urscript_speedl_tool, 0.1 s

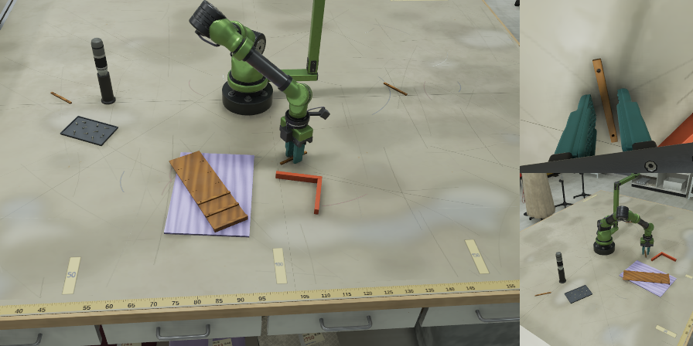R 127 1067 1218, 0 100 0, 56 0 -83, 26. Camera 1079, 2 68 73, 100 -2 0

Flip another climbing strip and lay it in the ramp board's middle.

speedl(in_tool([0.000, 0.000, 0.000, 0.00, 0.00, 0.00]), a=5)
rq_move(255)
